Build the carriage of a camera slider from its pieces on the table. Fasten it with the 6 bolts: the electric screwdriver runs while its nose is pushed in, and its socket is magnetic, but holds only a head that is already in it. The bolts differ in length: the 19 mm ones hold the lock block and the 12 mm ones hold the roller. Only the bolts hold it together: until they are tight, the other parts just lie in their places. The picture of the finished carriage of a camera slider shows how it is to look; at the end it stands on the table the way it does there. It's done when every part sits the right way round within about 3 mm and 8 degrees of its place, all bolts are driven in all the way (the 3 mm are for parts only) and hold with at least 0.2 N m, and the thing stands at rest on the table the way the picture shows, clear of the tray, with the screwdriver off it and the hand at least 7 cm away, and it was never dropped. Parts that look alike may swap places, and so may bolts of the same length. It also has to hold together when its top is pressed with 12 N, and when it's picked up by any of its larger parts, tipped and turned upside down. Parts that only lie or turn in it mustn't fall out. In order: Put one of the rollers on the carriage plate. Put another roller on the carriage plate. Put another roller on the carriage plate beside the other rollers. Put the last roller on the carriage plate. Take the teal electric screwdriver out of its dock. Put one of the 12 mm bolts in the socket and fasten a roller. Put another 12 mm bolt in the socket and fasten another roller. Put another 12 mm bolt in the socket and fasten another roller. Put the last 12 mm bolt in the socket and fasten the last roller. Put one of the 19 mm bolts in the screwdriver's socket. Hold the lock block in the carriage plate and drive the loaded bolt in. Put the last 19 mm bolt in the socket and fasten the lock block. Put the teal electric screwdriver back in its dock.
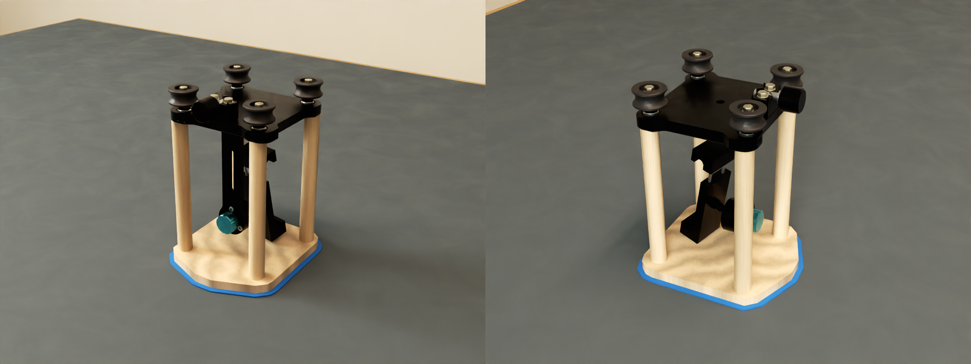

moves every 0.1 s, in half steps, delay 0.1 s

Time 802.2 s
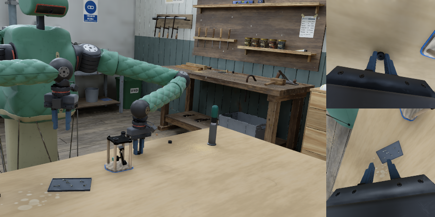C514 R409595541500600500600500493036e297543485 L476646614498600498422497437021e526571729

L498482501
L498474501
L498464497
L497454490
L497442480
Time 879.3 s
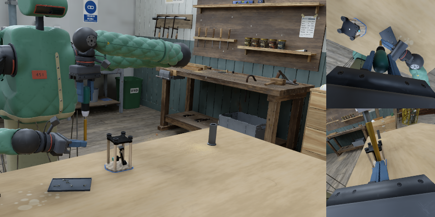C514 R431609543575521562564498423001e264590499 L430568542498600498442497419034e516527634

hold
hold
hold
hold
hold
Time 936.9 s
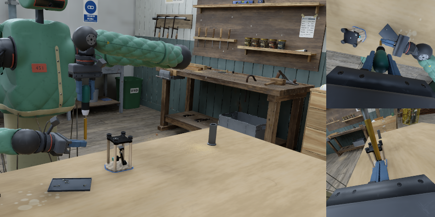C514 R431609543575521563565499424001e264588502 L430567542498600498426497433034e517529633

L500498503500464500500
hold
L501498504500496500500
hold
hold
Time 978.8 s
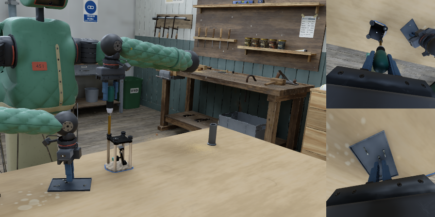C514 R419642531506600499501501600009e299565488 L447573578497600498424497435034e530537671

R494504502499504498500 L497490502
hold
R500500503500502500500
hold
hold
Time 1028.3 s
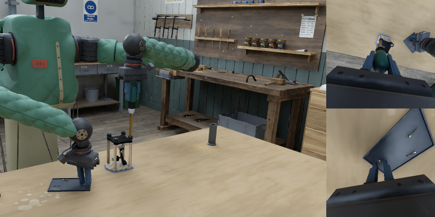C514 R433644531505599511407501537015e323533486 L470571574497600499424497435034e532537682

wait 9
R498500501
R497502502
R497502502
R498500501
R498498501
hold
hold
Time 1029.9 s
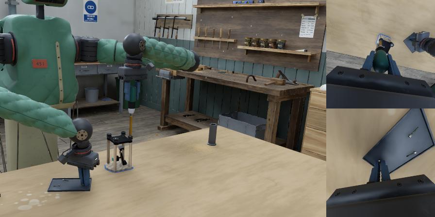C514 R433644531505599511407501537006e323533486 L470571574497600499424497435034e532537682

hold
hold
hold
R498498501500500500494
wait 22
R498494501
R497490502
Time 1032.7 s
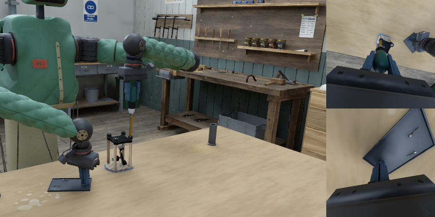C514 R433644531505599511407501537002e323533486 L470571574497600499424497435034e532537682

R497482502
R498478501502500499500
R498474501502492496500
R498470504503484490500
R496468508505470484500
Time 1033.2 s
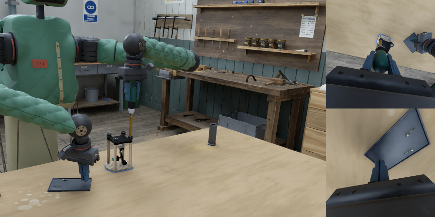C514 R433639531507599513406502533002e321532486 L470571574497600499424497435034e532537682

R494470509508456477500
R496472508506446468500e453518497
R496474508504440462500
R495472511504436458500 L497494502
R495474514500436456500 L497494502
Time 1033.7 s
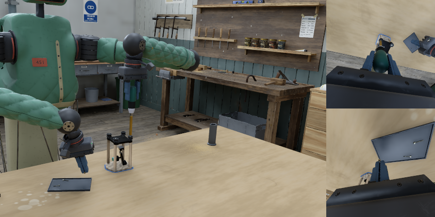C514 R433632533522595523403524494002e308533485 L470571574497600499424497435034e532536682

R497468512496436451500 L497486500
R497470512494440452500 L497484500
R495472511492442449500 L488484494
R497472512487442445500 L475484486
R497472512486446443500 L457482469
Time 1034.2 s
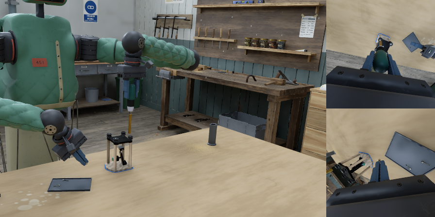C514 R432625536545580541447560440002e291543486 L468569573497600499424497435034e532535681

R495472511483450443500 L442482455500502500500
R495472511481452440500 L429482443
R497470512478454439500 L421480436500502500500
R496470515477458438500 L417480434
R497470517475462436500e467570522 L415482436498502501500e464468397
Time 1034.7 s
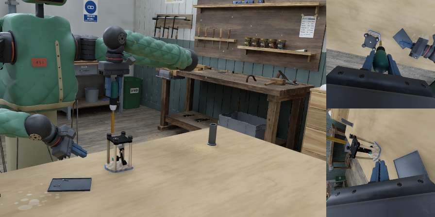C514 R431617539561559553515557419002e277557490 L451565558497600499423498436034e527534659

R499470516473466436500 L420484442e465450412
R499470516470468435500 L431484449497502500500
R499472516472474441500e479576533 L447490462
R499476513476482451500 L464498474500502500500
R501484512483486463500 L482506489
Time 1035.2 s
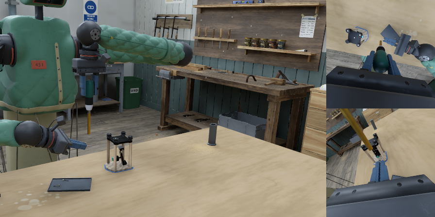C514 R431610542572535560560513421002e267575497 L432562544498600499422497437034e518526637

R502492509491492477500 L493510498
R502492506495496489500 L500502500
L500500503
hold
hold
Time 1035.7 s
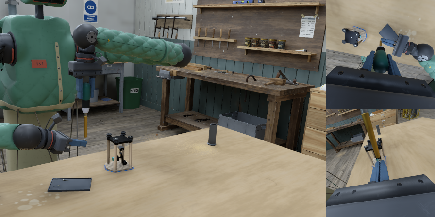C514 R431609543573528562565498424002e265582501 L430565542497600499422497438034e517526633

hold
hold
hold
hold
L500496503
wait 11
L500498503
L500502503
L500504503
L500502503
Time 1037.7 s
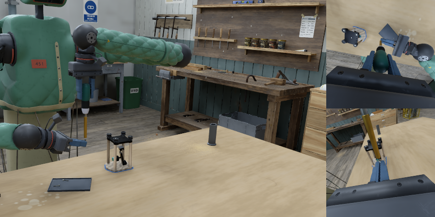C514 R431609543573528562565498424002e265582501 L430566542497600499422498438034e517527633

L500500503
L500500503
L500500503
L500500503
L500500503
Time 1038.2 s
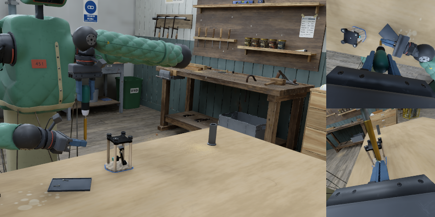C514 R431609543573528562565498424002e265582501 L430567542498600499422498438034e517528633

L500500503
L500500503
L500496503
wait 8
L501496504498500501500
L500496507
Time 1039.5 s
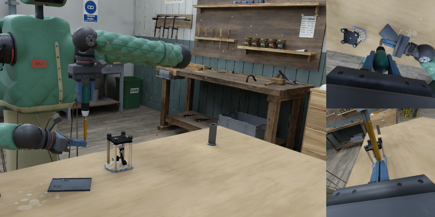C514 R431609543573529562565498424002e265582501 L430567542498600499422498438034e517528633

L496498508
L494498505
L493498500
L498498497501506502500
L502498496500524503500
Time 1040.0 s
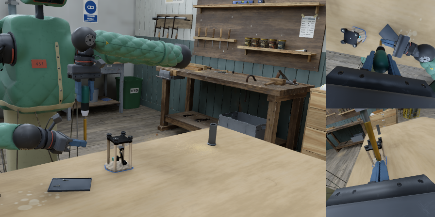C514 R431609543573529562565498424002e265582501 L430568542499600498422498438034e516528632

L507498500498540504500
L506498505497548502500
L503498510498552501500
L497496510499554498500
L492496506499556498500
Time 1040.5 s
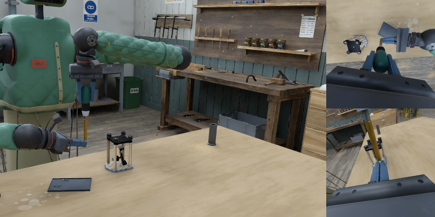C514 R431609543573529562565498424001e265582501 L430568543497600500405497469034e517530633

L493496500500556500500e495504489
L496498498501554502500
L500498497502548503500
L503498500500532503500
L502496503498500501500
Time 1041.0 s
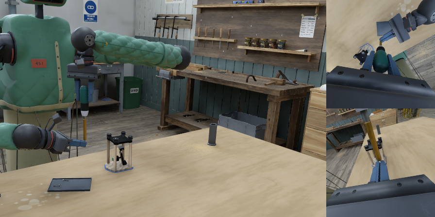C514 R431609543573529562565498424002e265581501 L430568542498600502402498519034e516530632

L500496507498470501500
L499496506498450501500
L498496504498442501500
L497498502500440500500e498500497
Re507510500 L498498501500440500500
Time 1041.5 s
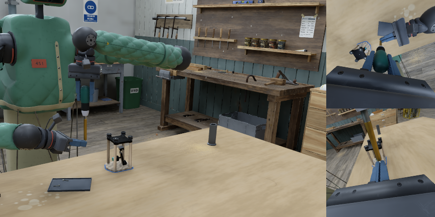C514 R431609543573529562565498424002e265581501 L430567543497600500400497492034e516530632

L498498501500440503500e499500498
L500500503500440503500
L500490503498442501500
L499498506498442501500
L500496503498448501500
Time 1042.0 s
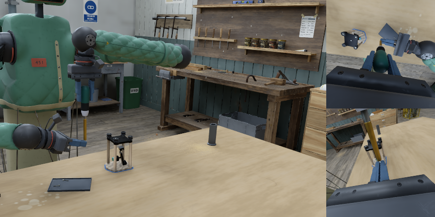C514 R431609543573529562565498424002e265581501 L430568542498600499420498440034e516528632

L500496503498458501500
L500498503498478501500
hold
L500496503498498501500
hold
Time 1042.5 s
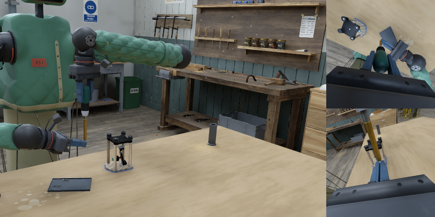C514 R431609543573529562565498424002e265581501 L430568542499600499442498419034e517528633

hold
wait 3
L501498504
L502498506
L500498507
L495498506
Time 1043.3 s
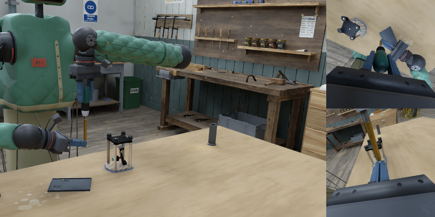C514 R431609543573529562565498424002e265581501 L430568542498600498442497418034e517528633

L493498500
L494498495501502502500
L499498496501518504500
L504498499498536504500
L506498505498548504500
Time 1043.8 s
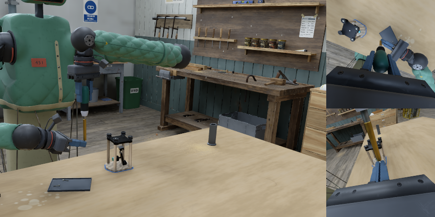C514 R431609542573529562565498424002e265581501 L430568541499600499435499424034e516528632

L504498509497554502500
L500498510498556501500
L495498506500556500500
L492498503500556500500e496504491
L494498499501554502500
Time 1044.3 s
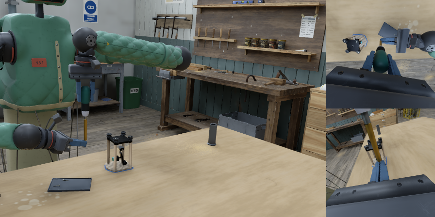C514 R431609543573529562565498424001e265581501 L430568543498600499406498465034e517530633

L499496498501550502500
L503494500500540503500
L505496504500510503500
L504496505498476501500
L499496506500454500500
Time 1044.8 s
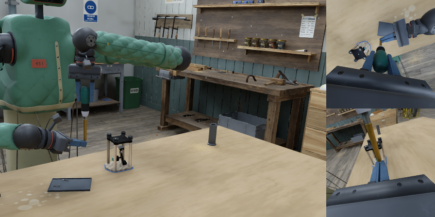C514 R431609543573529562565498424002e265582501 L430568542497600500400497492034e517530633

L496496505500444500500
L497496502500440500500e498500497
L498496501500440500500
L500496503501442502500
L500500503500440503500
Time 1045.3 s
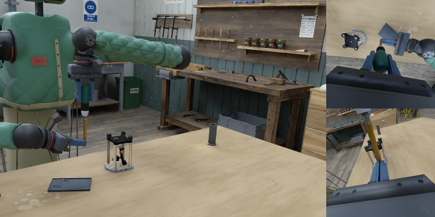C514 R431609543573528562565498424002e265580501 L430568542498600499418498442034e516529632

L500496503498442501500e499500498
L498496501498442501500
L500496503498446501500
L500496503498452501500
L500496503498472501500
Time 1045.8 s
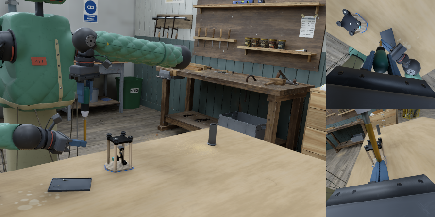C514 R431609543573528562565498424001e265580501 L430568542498600498459498409034e517529633

L500496503498488501500
hold
hold
hold
hold
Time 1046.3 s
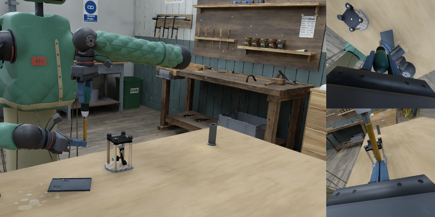C514 R431609543573528562565498424002e265580501 L430568542499600498467498406034e517529633

hold
hold
L500494503
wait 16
R500498503500500500515
R500498503500500500510
L500494503
hold
hold
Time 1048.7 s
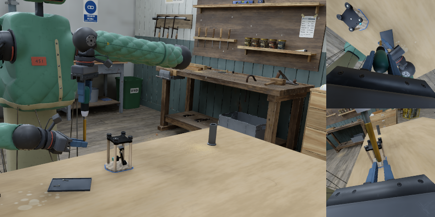C514 R431609543573528562565499424017e265581502 L430568542498600497467497406034e517529633

hold
R501498504498500501505
hold
R500496503500500500500
R498496501
R494494499
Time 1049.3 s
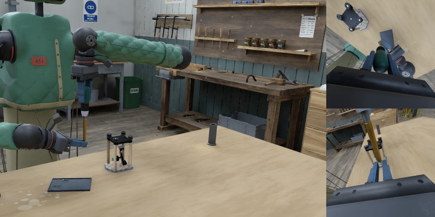C514 R431609543573529562565498424012e265580501 L430568542498600497467497406034e517529633

R490492493
R485492489498500501500
R481496487496500508500 L498494504
R477502485493502518500 L498492504
R473514483488504531500 L501488504
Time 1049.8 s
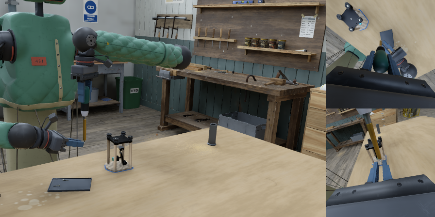C514 R427608540572531562565499424012e262578501 L430568542498600497467497406034e517529633

R469526481482506543500 L504488505500502500500
R469536478477510554500e524450475 L508488511500504500500
R467542475472512563500 L514488522500506500500
R464546474468516568500 L523488538500512500500
R463544473467518566500 L535490554500518500500
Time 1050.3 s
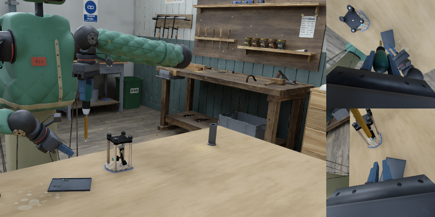C514 R419617534555568548557512418012e264562495 L431566544498600498465497407034e518528635

R461548474464520566500 L548494572500524500500
R463546477462520563500 L555496581500528500500
R466544480461520556500 L558496586500528500500e535506596
R471540484466518548500e587496486 L557496587500528500500
R477534489474514536500 L556494586500530500500
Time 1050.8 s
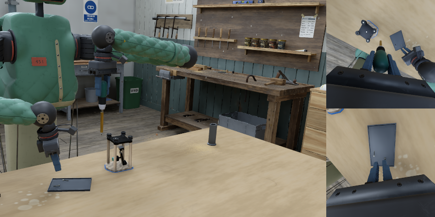C514 R409630526513598513533508406012e281554489 L444565562498600498445497417034e527529657

R485526493481508524500 L554494584500530500500
R490524500489504513500 L549502576503526500500
R497512502 L542498564502522499500
R498508501 L530502547500516500500
L518506531500512500500
